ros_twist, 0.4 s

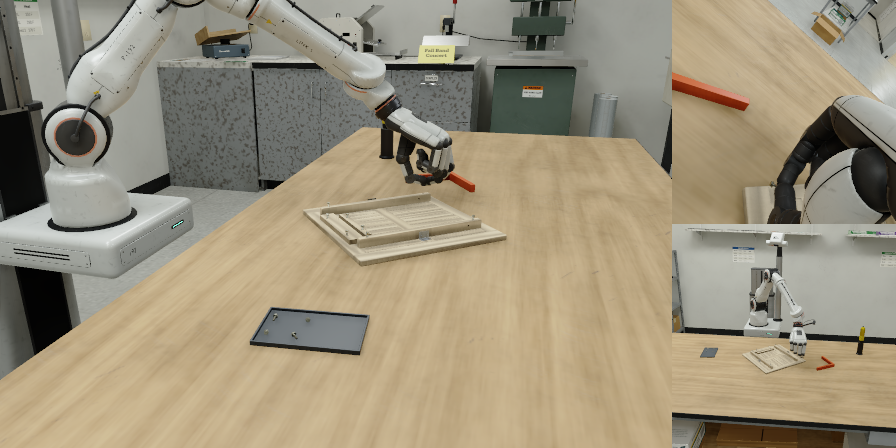R 690 369 795, 4 1 -100, 99 10 4, 0, tips 24 59 154, 27 74 155, 9 63 94, -14 59 83, -30 58 75. Base. Camera 858 -901 1167, -28 90 -34, 96 29 -1

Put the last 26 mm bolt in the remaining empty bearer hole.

twist: {linear: {x: -0.013, y: -0.036, z: 0.032}, angular: {x: 0.00, y: 0.00, z: 0.04}}
gripper: {position: 0.000}
thumb: {thumb_x: 0.000, thumb_y: 0.000, thumb_z: 0.000}
index: {index_x: 0.000, index_y: 0.000, index_z: 0.000}
middle: {middle_x: 0.000, middle_y: 0.000, middle_z: 0.000}
ring: {ring_x: 0.000, ring_y: 0.000, ring_z: 0.000}
little: {little_x: 0.000, little_y: 0.000, little_z: 0.000}
cmd_vel: {linear: {x: 0.000, y: 0.000}, angular: {z: 0.000}}
